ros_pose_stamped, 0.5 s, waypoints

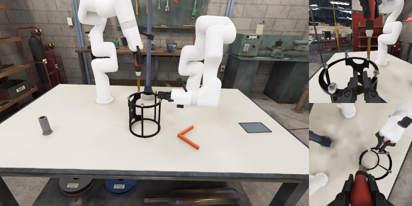R 318 -42 378, -8 24 -97, 92 38 2, 31. L 379 90 204, -18 -98 0, -98 18 -1, 12. Camera 1145 40 559, -89 1 -46, 0 100 3
right_pose: {position: {x: 0.3176, y: -0.0417, z: 0.3778}, orientation: {x: -0.550, y: -0.825, z: -0.079, w: 0.104}}
right_gripper: {position: 0.0306}
left_pose: {position: {x: 0.3788, y: 0.0899, z: 0.2041}, orientation: {x: 0.450, y: -0.543, z: 0.455, w: 0.543}}
left_gripper: {position: 0.0122}

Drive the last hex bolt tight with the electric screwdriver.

right_pose: {position: {x: 0.3177, y: -0.0425, z: 0.3719}, orientation: {x: -0.551, y: -0.825, z: -0.073, w: 0.099}}
right_gripper: {position: 0.0000}
left_pose: {position: {x: 0.3777, y: 0.0902, z: 0.1992}, orientation: {x: 0.453, y: -0.544, z: 0.454, w: 0.541}}
